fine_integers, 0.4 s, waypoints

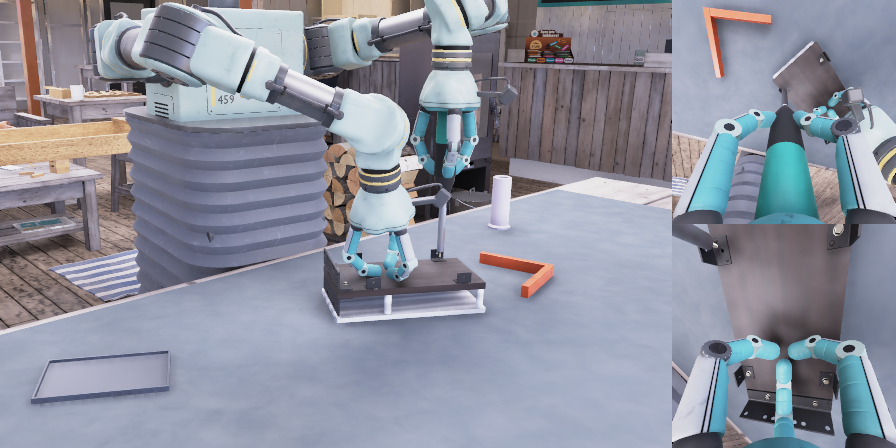R 537 0 49, -12 21 -97, 50 -83 -24, 12, tips 0 -14 133, 12 7 133, -12 7 133. L 534 118 202, 0 0 -100, 82 -57 0, 21, tips 0 19 146, 15 -9 146, -17 -9 146. Base. Camera 1268 -629 389, -78 57 -26, 59 81 1
53671,-2,4897,-28022,-7679,891,1205,0,-1424,13283,1198,692,13291,-1217,692,13284,53448,11834,20158,-27825,-14527,-7,2118,0,1914,14559,1490,-889,14565,-1680,-947,14553,0,0,0

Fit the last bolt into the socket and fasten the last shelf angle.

53605,-65,4049,-27945,-7646,830,1643,0,-1342,13288,1214,1104,13449,-1520,1091,13667,53493,11555,19758,-27813,-14524,-15,652,-200,-366,13347,-709,413,13162,1423,1247,11756,9,-30,-3
